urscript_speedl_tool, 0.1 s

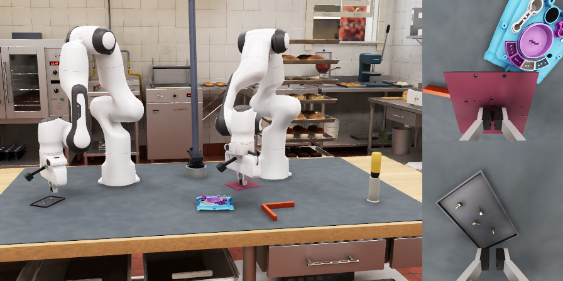R -627 566 1774, 0 100 0, -62 0 79, 9. L 122 506 1693, 2 100 -2, -47 2 88, 4. Camera 612, 0 20 98, 100 0 0

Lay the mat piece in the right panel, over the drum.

speedl(in_tool([0.000, 0.000, 0.000, 0.00, 0.00, 0.00]), a=5) # right
rq_move(225) # right
speedl(in_tool([0.113, 0.073, 0.015, -0.04, 0.00, 0.74]), a=5) # left
rq_move(255) # left
